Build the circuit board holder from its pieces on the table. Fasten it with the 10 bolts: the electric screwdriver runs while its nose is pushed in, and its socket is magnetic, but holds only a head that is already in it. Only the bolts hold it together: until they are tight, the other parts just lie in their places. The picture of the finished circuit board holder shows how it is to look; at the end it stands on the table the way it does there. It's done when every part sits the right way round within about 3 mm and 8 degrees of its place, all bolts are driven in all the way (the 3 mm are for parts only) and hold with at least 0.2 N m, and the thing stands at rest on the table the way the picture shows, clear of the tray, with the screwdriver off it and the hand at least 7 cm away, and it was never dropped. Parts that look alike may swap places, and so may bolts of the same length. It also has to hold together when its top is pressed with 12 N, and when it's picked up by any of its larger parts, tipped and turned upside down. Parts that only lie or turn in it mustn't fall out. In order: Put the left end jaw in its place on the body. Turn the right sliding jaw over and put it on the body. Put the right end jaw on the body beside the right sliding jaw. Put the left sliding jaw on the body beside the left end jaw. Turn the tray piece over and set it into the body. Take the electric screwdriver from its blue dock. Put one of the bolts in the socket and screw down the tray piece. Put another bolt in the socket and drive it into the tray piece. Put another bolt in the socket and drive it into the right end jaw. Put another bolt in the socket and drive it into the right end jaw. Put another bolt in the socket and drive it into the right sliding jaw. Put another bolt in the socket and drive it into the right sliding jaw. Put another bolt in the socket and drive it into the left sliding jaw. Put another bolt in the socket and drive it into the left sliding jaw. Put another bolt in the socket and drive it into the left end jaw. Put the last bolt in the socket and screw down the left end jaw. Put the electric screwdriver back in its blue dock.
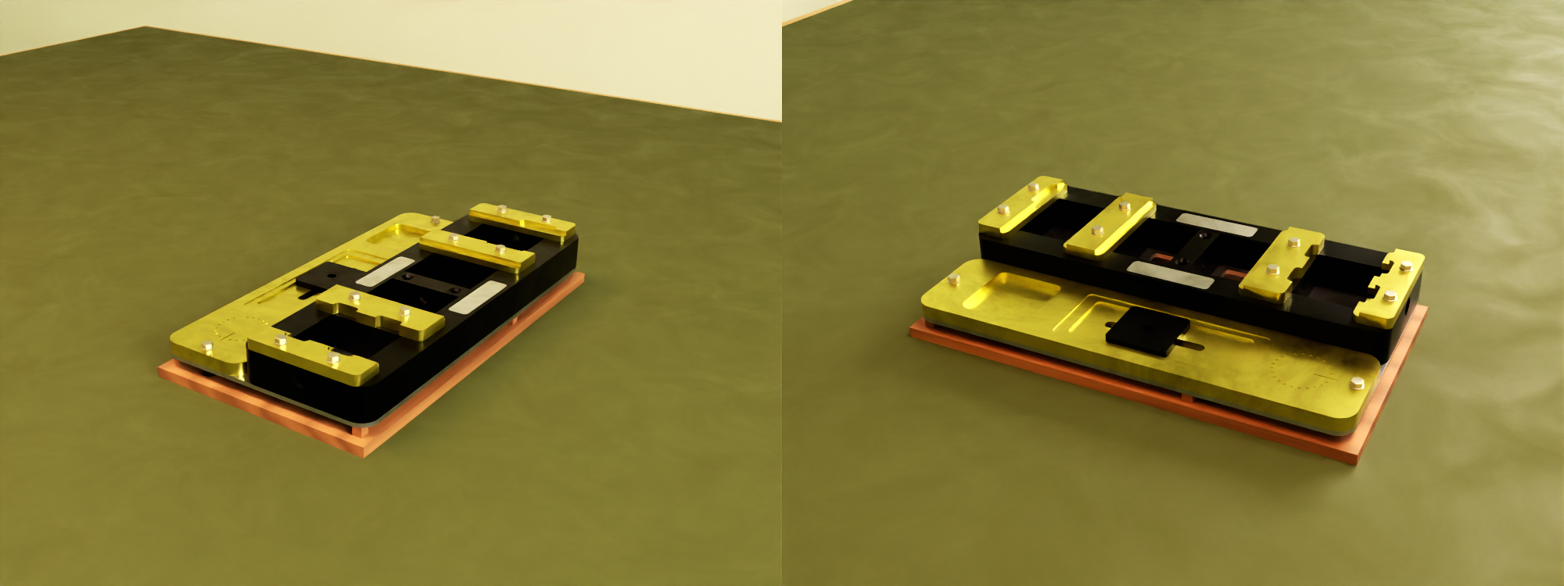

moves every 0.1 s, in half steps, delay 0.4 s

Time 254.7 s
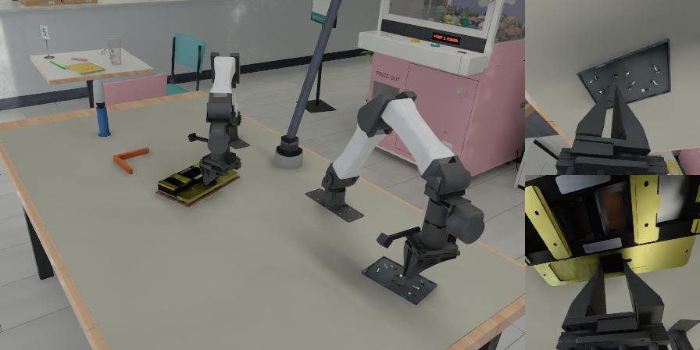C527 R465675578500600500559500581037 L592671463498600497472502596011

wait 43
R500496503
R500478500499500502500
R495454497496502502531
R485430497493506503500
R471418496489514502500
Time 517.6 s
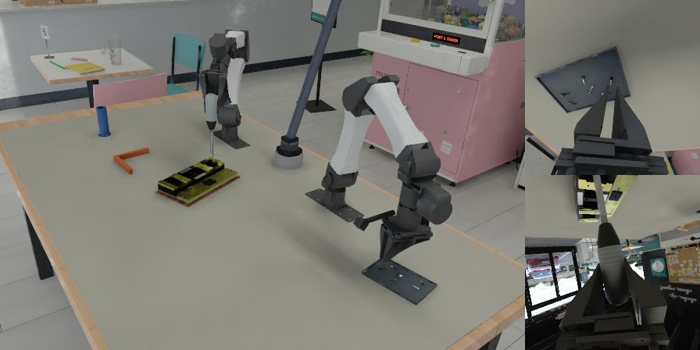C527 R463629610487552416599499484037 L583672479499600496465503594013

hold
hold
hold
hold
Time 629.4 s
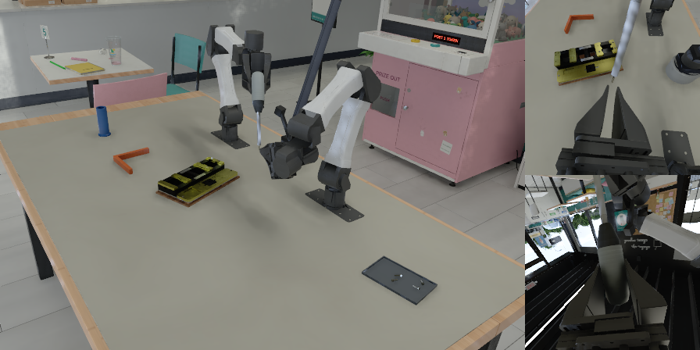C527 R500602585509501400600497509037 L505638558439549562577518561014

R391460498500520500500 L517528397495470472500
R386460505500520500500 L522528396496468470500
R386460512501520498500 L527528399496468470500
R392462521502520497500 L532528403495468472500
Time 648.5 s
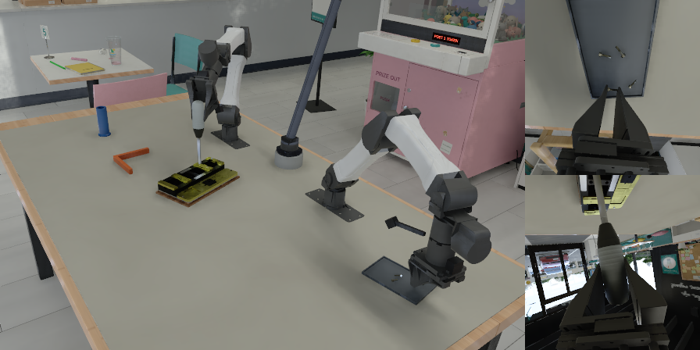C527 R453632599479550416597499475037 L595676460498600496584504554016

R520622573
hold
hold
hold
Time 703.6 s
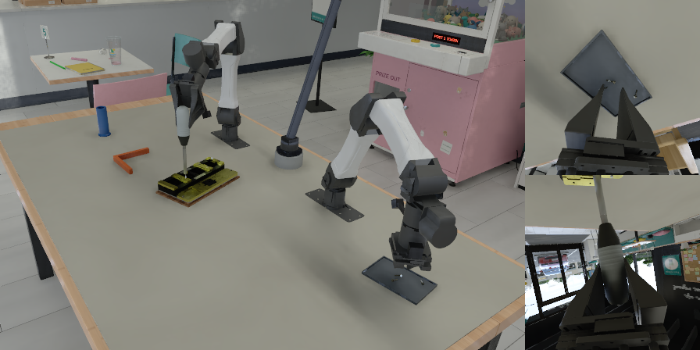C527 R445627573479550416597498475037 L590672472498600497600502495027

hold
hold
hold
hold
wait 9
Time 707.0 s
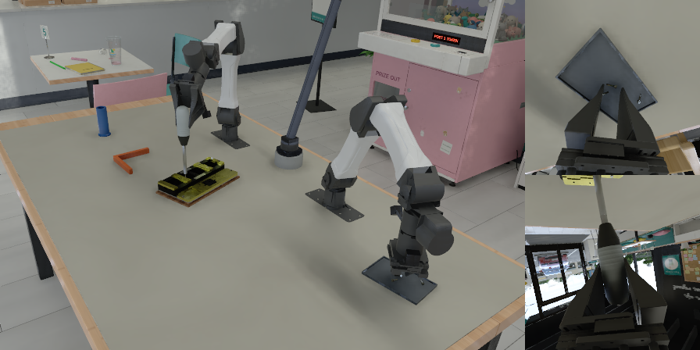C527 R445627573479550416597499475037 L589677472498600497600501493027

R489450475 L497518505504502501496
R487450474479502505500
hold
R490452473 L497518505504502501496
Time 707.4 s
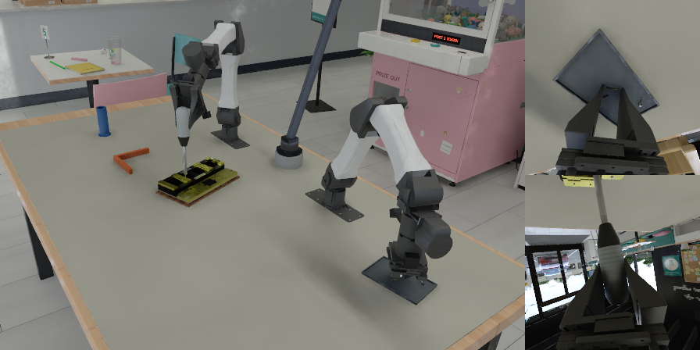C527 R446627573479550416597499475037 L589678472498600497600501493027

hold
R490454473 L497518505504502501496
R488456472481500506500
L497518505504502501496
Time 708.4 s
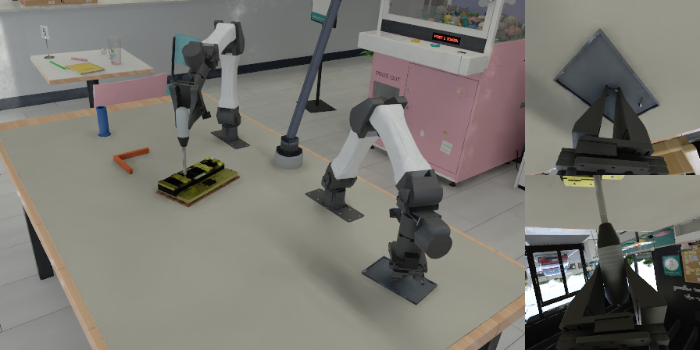C527 R445628573479550416597499475037 L589678472499600497600501493016

hold
R489458475
hold
hold
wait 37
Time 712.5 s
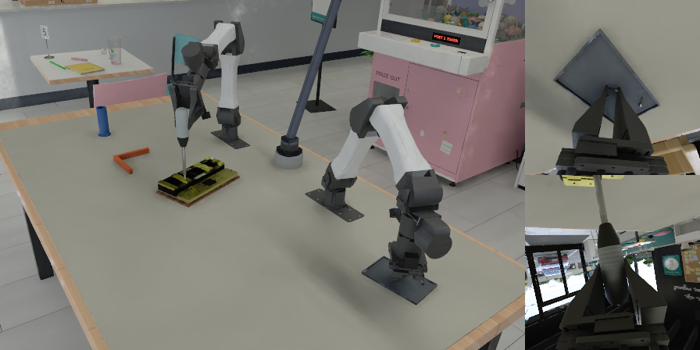C527 R445628572479550416597498475037 L589678472499600497600501493016

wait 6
R491462479484500506500 L499506502502502501500
R493468483487500505500 L500484497498502499500
R493470485488500504500 L501470496497502498500
R493466483485500504500 L502464494
R492460480484500506500 L503464492494490498500
R492454477481500506500 L504468491492472497500
R490450476 L501476491494456498500
R489448475 L505482493496448499500
R492454477482500504500 L513488499496454499500
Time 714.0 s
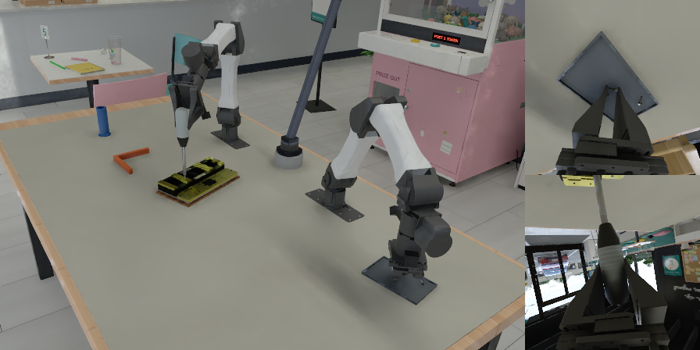C527 R445628572479550416597498475037 L589676472498600498600502494016

R494466484488500504500 L523496506497472498500
R496470488490500503500 L525506510498488499500
R495470489 L517522514503496500500
L509526511504498501500
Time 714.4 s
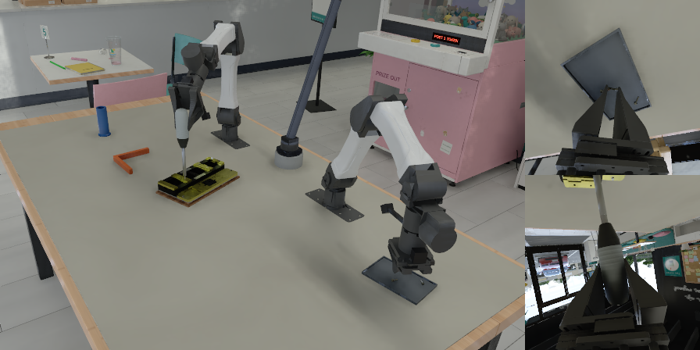C527 R445629572479551416597498475037 L589674472499600496597502522016

L504526508
L505522506
hold
L503516507504500501515
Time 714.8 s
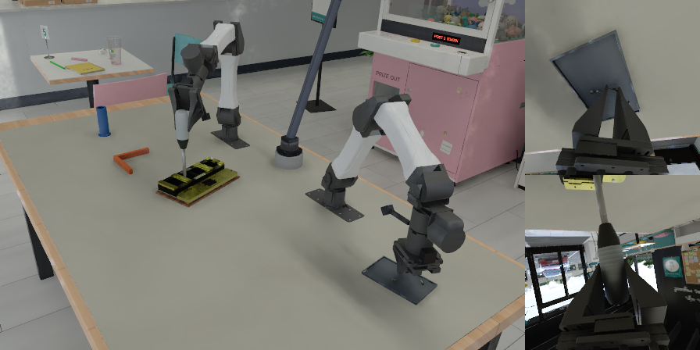C527 R445629572479551417597498475037 L591676473499600497596502527016

L501516506504500501508
L503514507
hold
hold
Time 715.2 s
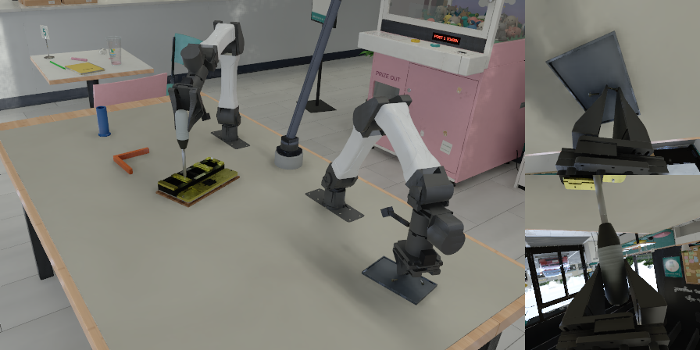C527 R445629572479551417597498475037 L592678473499600496596502528016

hold
L502496504500500500500
L503468500498500499500
L501450498497500498500
L502442494
L503450492492514497496
L506466492493540495500
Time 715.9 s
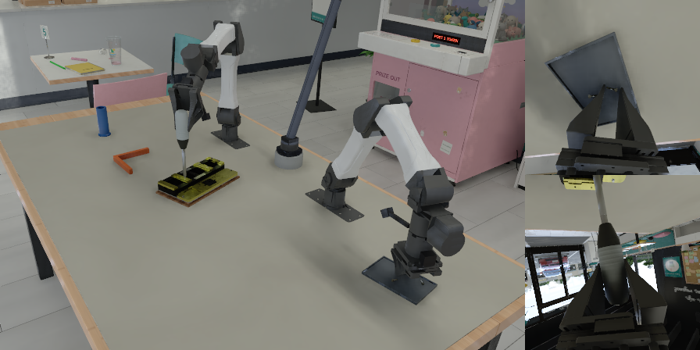C527 R445629572479551417597498475037 L592678473499600497596502528024

L505480493493566495496
L502486494496584495500
L498488496496594495497
L497492500497600493500
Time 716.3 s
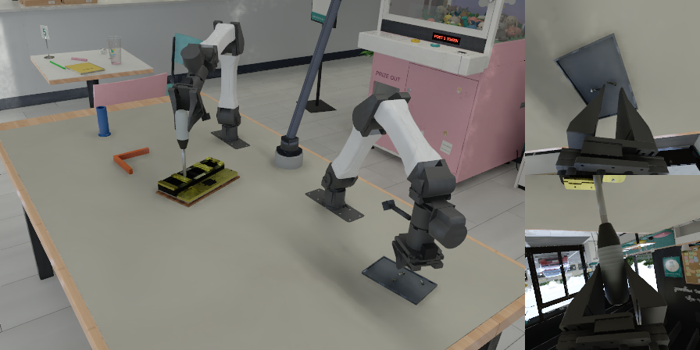C527 R445629572479551417597498475037 L591671474499600497597502522020

L498494503499602494500
L499496502499600494500
L498496499498594496500
L498496499496584495500
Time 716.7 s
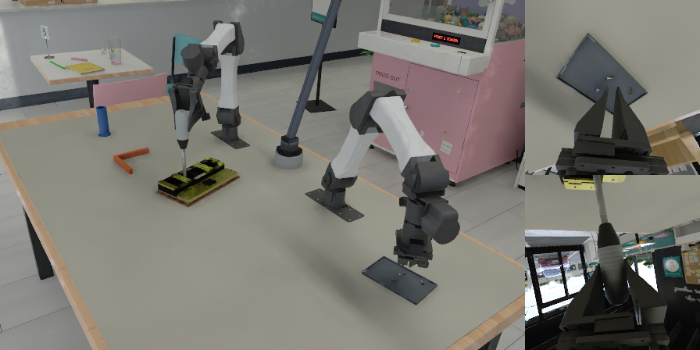C527 R445629572479551417597498475037 L592670473500600496595499469013

L495498497497570498500
L488504499497550500500
L487506501497534500500
L488504504497524500500
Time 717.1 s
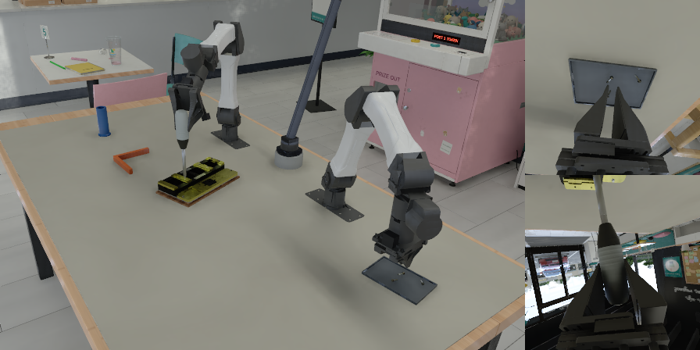C527 R445629572479551417597498475037 L592671473499600497558498419013

L492498501497516500500
hold
hold
hold
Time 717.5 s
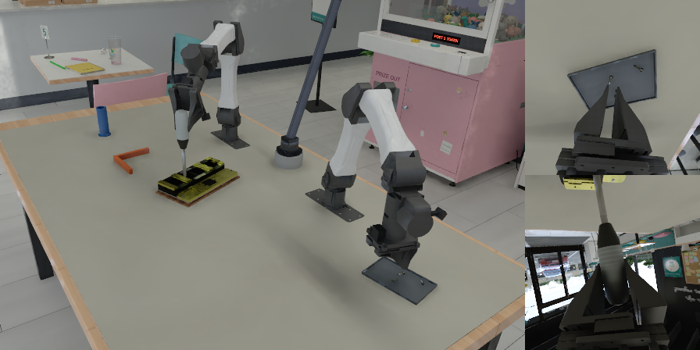C527 R445629572479551417597498475037 L590672474498600497531497405013

hold
hold
hold
hold
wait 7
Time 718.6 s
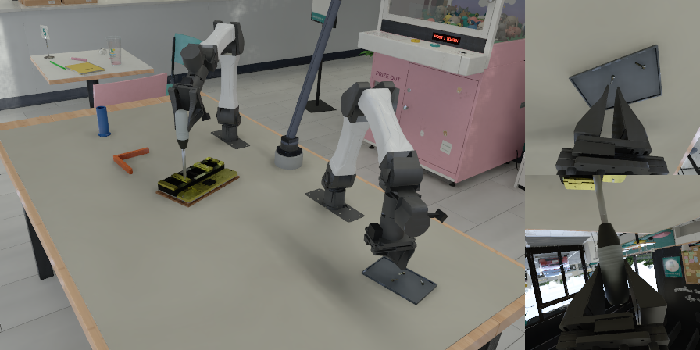C527 R445629572479551417597498475037 L590672474498600497527497404013

hold
hold
hold
hold
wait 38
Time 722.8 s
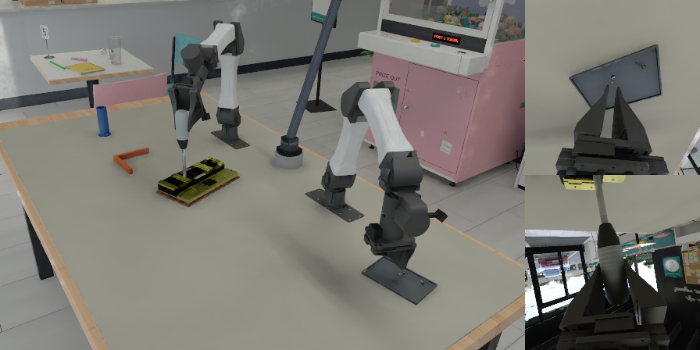C527 R445629572479551417597498475037 L590672474498600497527498404013

hold
hold
hold
hold
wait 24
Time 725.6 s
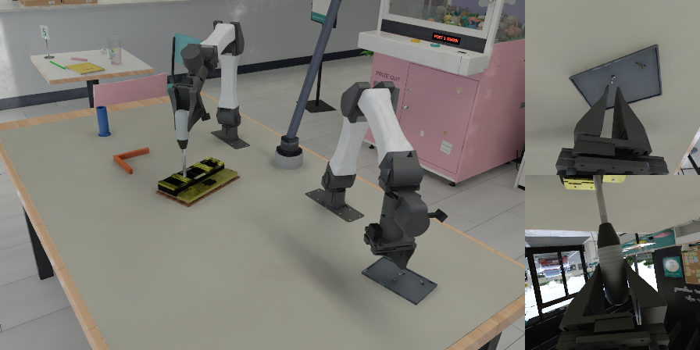C527 R445629572479551417597498475037 L590672474498600497527498404013

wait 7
R498482496494500501500 L497500498
R501504508503502500500 L496506499499500502500
R503526520510502497500 L497514500502498501500
R503552534518504496500 L496520502503498500500
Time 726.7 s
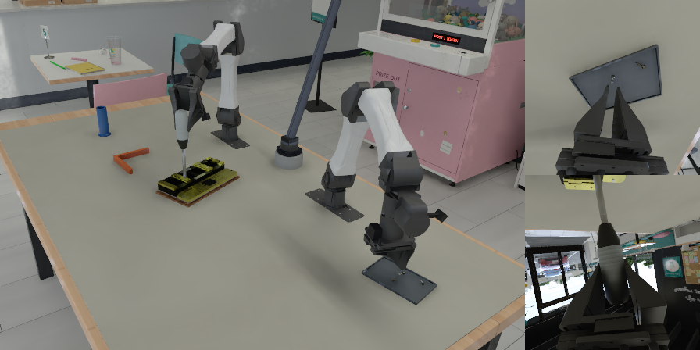C527 R445629572479551417597498475037 L590672474498600497527498404013

R512584553530504492500 L498526503
R514624576545504488500 L501530506504498501500
R516636585551504487500 L501530506
R520632583 L499528504
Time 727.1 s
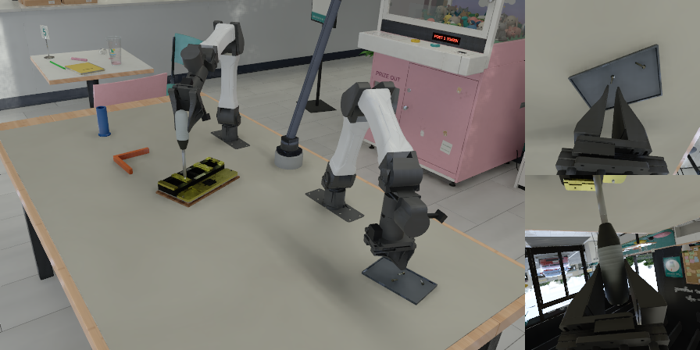C527 R445630572479552417597498475037 L590673474498600496528497404013

L500524503
R515632579556502486500 L500522503503498500500
L498520506
L497520510504498501500
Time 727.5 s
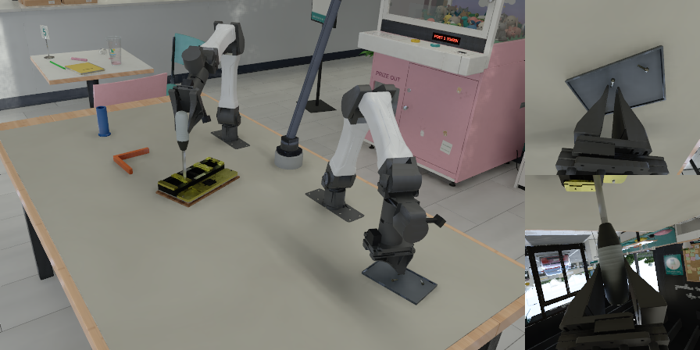C527 R445631573478550416597498474037 L590677474498600497528498404013

L497518510506498502500
L497518510506498502497
R518632579
L496518509506500502497
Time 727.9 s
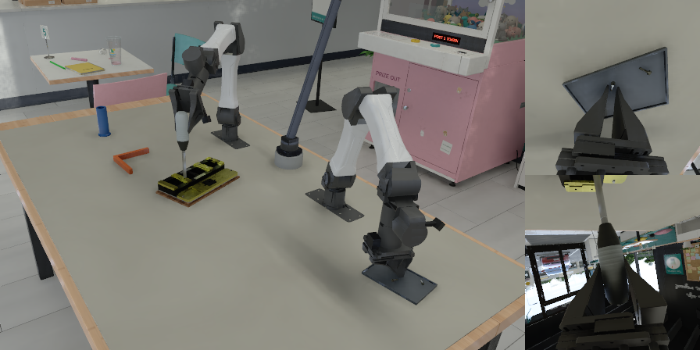C527 R445632573478550416596498474037 L590679474498600497529498404013

R516632578 L497518510506500502497
L497518510
L496518509506500502497
hold
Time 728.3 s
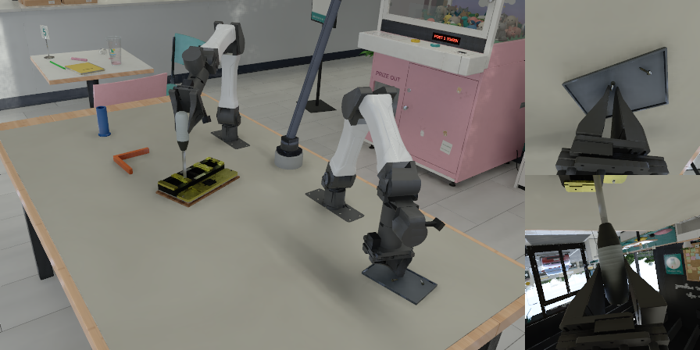C527 R445632573478550416596498474037 L590679474498600497529498404010

hold
hold
hold
R518632579 L496518509506498502506
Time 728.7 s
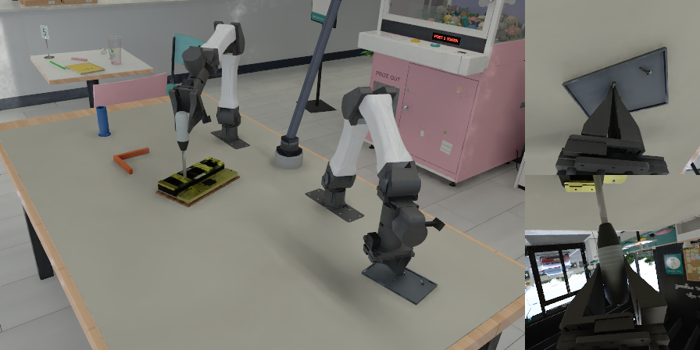C527 R445632573478550416596498474037 L590679474498600497529498404001

hold
hold
hold
hold
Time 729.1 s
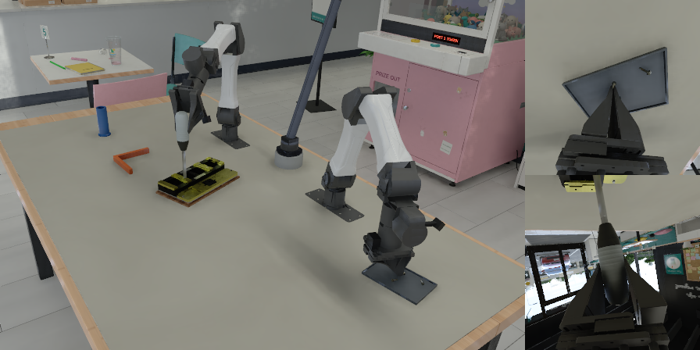C527 R445632573478550416596498474037 L590679474498600497529498404002

R519632577
hold
hold
hold
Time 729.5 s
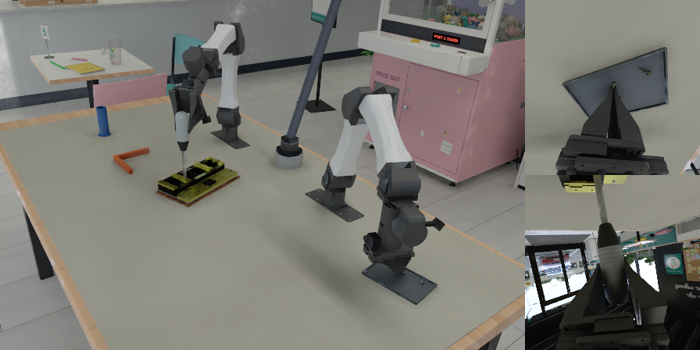C527 R445632573478550416596498474037 L590679474498600497529498404002

hold
hold
hold
R518632579
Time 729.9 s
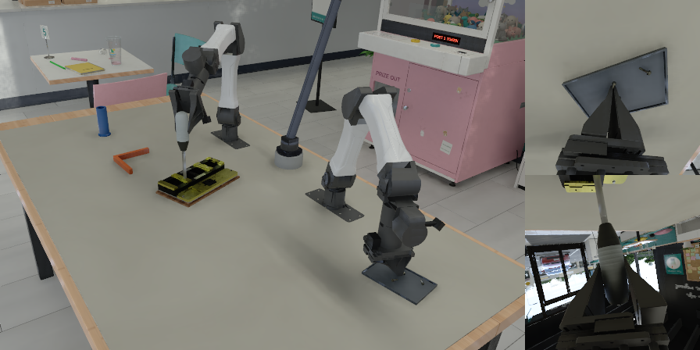C527 R445632573478550416596498474037 L590679474498600497529498404002

hold
hold
R518632579
R516632578
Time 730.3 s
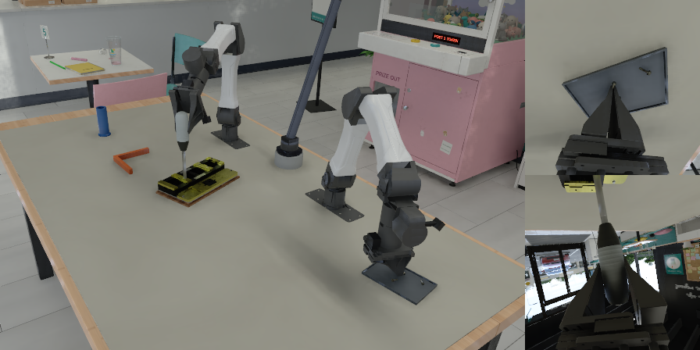C527 R445632573478550416596498474037 L590679474498600497529498404002

hold
hold
hold
hold
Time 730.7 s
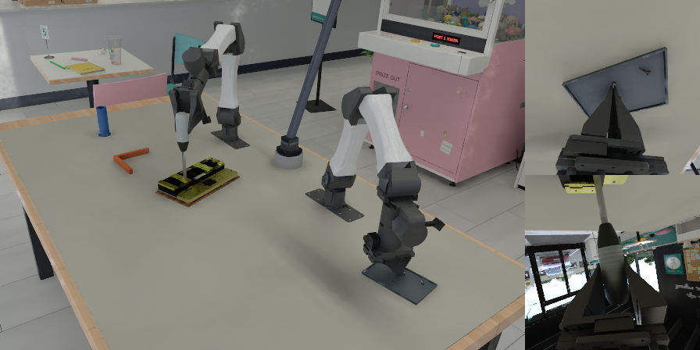C527 R445632573478550416596498474037 L590679474498600497529498404002

hold
R516632578
hold
R519632577
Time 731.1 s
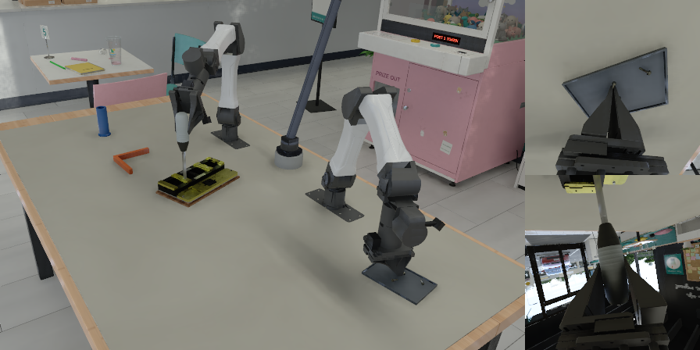C527 R445632573478550416596498474037 L590679474498600497529498404002

hold
hold
R516634578
R516634578
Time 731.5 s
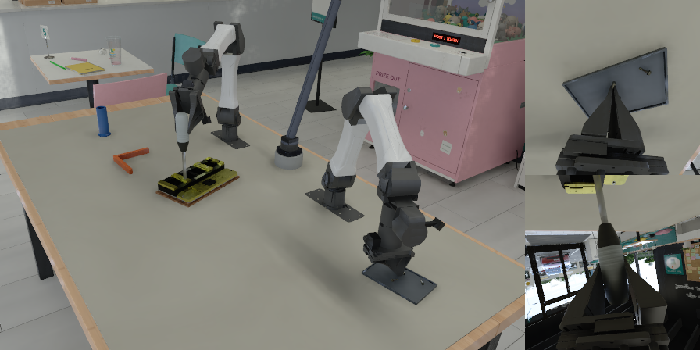C527 R445632573478550416596498474037 L590679474498600497529498404002

hold
hold
hold
hold
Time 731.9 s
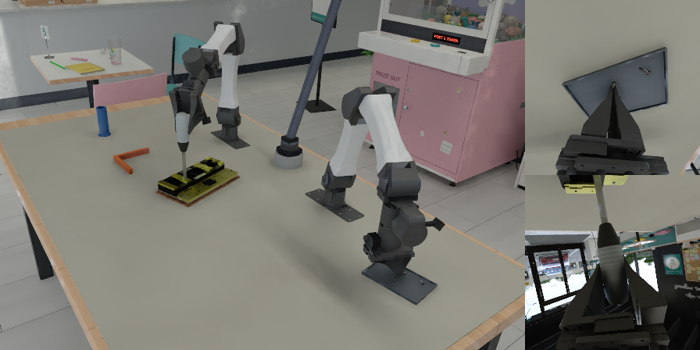C527 R445633573478550416597498474037 L590679474498600497529498404002

hold
hold
hold
hold
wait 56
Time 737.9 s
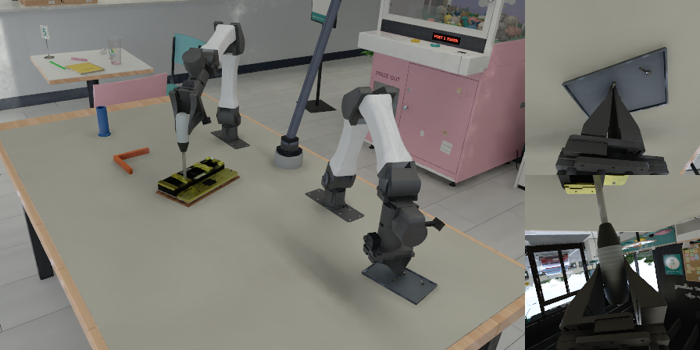C527 R445633573478550416597498474037 L590679474498600497529498404002

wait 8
R514618566551502487500 L497510508503500502500
R509590550539502491500 L497498505
R506562533526502494500 L496484502500500500500
R501534516514502498500 L498470499
R495506504503502500500 L495458494494498501500
R493478495494502501500 L486452495493494503500
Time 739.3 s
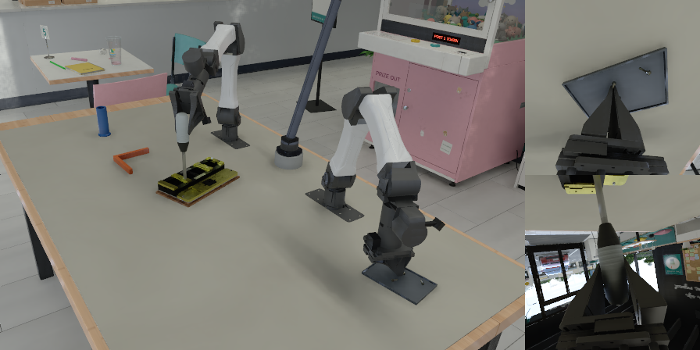C527 R445633573478550416597498474037 L590678474498600497529498404002

R493452485485502504500 L478454499494492505500
R492424480477502508500 L472458502497490508500
R489406477473502508500 L458468514500486510500
R488398479473502508500 L435482533506478516500
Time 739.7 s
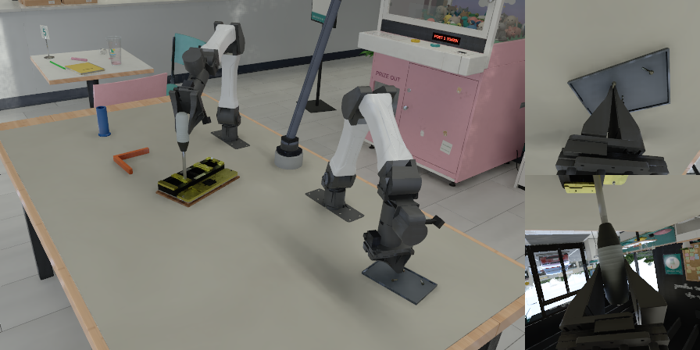C527 R445631573478549415597498474037 L589675475497600499530500404002

R490390476474500509500 L418490547511470520500
R490390473475500507500 L411496557517466522500
R499388474475498507500 L421496557516470519500
R514386473471496509500 L435494550514476515500
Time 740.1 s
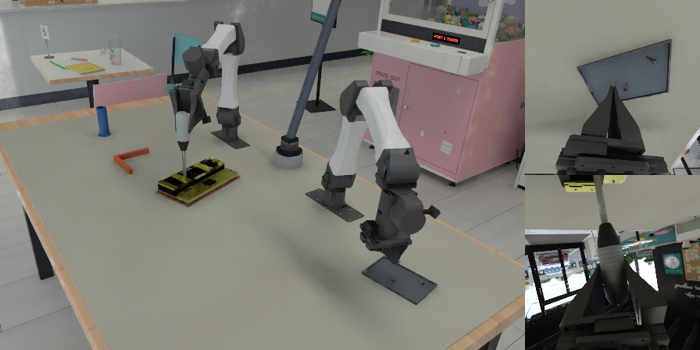C527 R445630573478548415596498474037 L583670477492600499537502407002

R529386474466494510500 L448490542512480511500
R545384475462492512500 L455490536512482511500
R562384482457490512500 L450492543515480510500
R579386492453486511500 L437492554518476513500
